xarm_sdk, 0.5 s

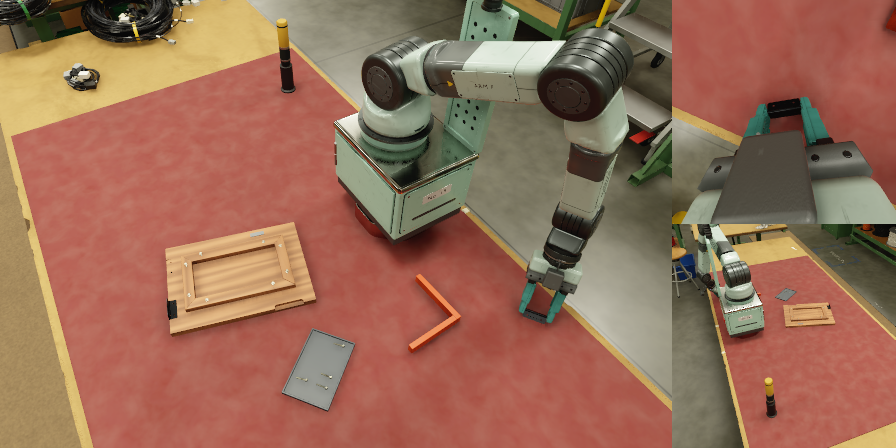R -85 399 777, 36 24 -90, 55 -83 0, 46. Camera 552 655 1690, -33 -57 -76, -86 51 -1
arm.set_servo_cartesian([-84.5, 399.0, 776.8, 179.9, -25.3, 33.6])
arm.set_gripper_position(415)

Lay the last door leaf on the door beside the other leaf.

arm.set_servo_cartesian([-77.0, 419.5, 803.4, 184.2, -20.0, 28.9])
arm.set_gripper_position(325)
